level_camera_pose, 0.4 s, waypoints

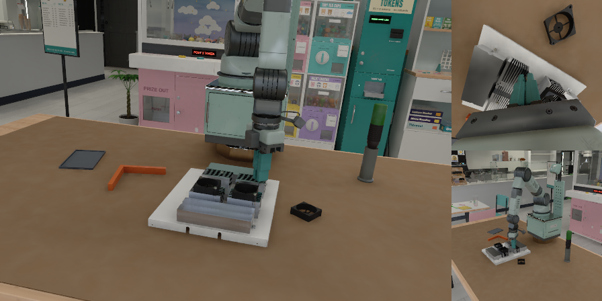R 110 347 828, 1 100 0, 48 -1 -88, 6. Camera 428, 2 33 94, 100 -7 0
R527587457501600500548499412006

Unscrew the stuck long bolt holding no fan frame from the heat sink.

R527587457500600500550500413021
